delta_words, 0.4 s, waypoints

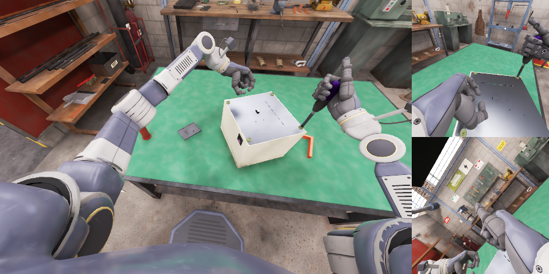R 319 238 378, -79 -8 61, 62 -11 78, 0, tips 66 95 80, 21 38 72, 5 32 64, -11 30 63, -29 44 74. L 165 351 462, 38 77 -52, -80 -1 -60, 6, tips 18 -32 107, 18 -62 107, 6 -43 74, -10 -40 66, -21 -39 59. Base. Camera 1375, 0 82 58, 100 0 0

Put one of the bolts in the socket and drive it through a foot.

R left 4 near 1 tipaway 0t499501500i500500497m500502496r500502497l500500499 L right 0 open 1t500500500m500500500r500500500l500500500 B500500500
